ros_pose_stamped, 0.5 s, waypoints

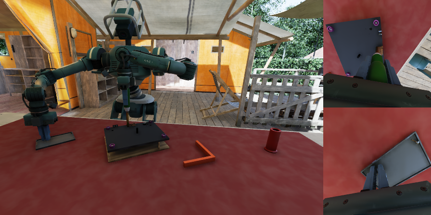R 506 -264 16, 1 1 -100, -33 94 0, 7. L 408 103 184, -1 1 -100, -98 -18 0, 34. Base. Camera 1069 346 370, -95 -11 -30, -12 99 2
right_pose: {position: {x: 0.5065, y: -0.2642, z: 0.0157}, orientation: {x: -0.166, y: 0.986, z: 0.002, w: 0.005}}
right_gripper: {position: 0.0067}
left_pose: {position: {x: 0.4080, y: 0.1033, z: 0.1841}, orientation: {x: -0.768, y: 0.640, z: 0.005, w: 0.001}}
left_gripper: {position: 0.0340}
base: {forward: 0.0000, left: 0.0000, turn_left: 0.000}

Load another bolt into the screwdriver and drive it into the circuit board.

right_pose: {position: {x: 0.5072, y: -0.2637, z: 0.0144}, orientation: {x: -0.166, y: 0.986, z: 0.003, w: 0.004}}
right_gripper: {position: 0.0000}
left_pose: {position: {x: 0.4087, y: 0.1040, z: 0.1792}, orientation: {x: -0.768, y: 0.640, z: 0.005, w: 0.001}}
left_gripper: {position: 0.0000}
base: {forward: 0.0000, left: 0.0001, turn_left: 0.000}
